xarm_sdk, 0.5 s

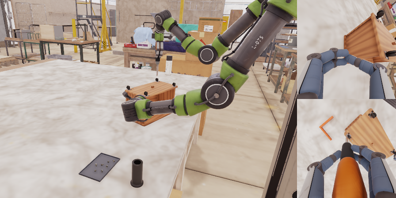R 640 -410 347, 1 2 -100, -51 86 1, 19, tips 0 -18 145, 12 19 146, -12 17 147. L 636 -12 128, 47 -67 -57, -39 -74 55, 0, tips 0 5 129, 12 -4 131, -12 -5 131. Base. Camera 247 913 565, 30 -89 -35, -94 -33 4
right.set_servo_cartesian([639.9, -410.2, 347.5, 179.4, 0.8, -149.6])
right.set_gripper_position(130)
right.move_thumb(0.0, -18.4, 144.7)
right.move_index(11.5, 18.7, 146.2)
right.move_middle(-11.5, 17.2, 146.5)
left.set_servo_cartesian([636.1, -12.4, 128.0, 136.1, -37.7, 2.7])
left.set_gripper_position(0)
left.move_thumb(0.0, 4.8, 129.1)
left.move_index(11.5, -4.1, 130.6)
left.move_middle(-11.5, -4.7, 130.8)
base.move(0.0, 0.0, 0.0)

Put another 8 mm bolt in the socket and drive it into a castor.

right.set_servo_cartesian([640.7, -409.0, 360.7, 179.3, 0.8, -149.6])
right.set_gripper_position(27)
right.move_thumb(0.0, 3.1, 135.1)
right.move_index(11.5, 2.9, 139.6)
right.move_middle(-11.5, 0.6, 140.2)
left.set_servo_cartesian([634.4, -11.5, 128.8, 136.0, -37.8, 2.7])
left.set_gripper_position(4)
left.move_thumb(0.0, 4.7, 129.1)
left.move_index(11.5, -4.0, 130.7)
left.move_middle(-11.5, -3.4, 130.1)
base.move(-0.2, 0.1, 0.0)
